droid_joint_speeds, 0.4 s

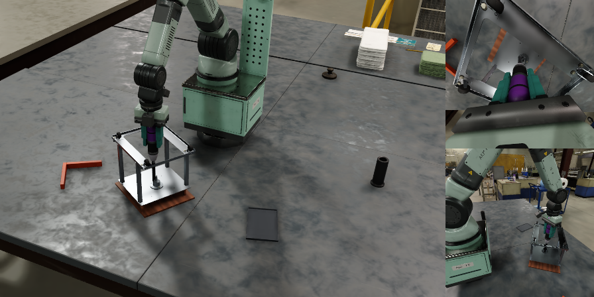R joints 4 33 1 114 -1 33 -15, 438 -57 193, 0 0 -100, -21 98 0, 33. Camera 1627 648 1026, -79 -31 -53, -39 92 4

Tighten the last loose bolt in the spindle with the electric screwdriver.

[0.00, 0.01, 0.00, 0.00, 0.00, -0.01, 0.00, 1.00]
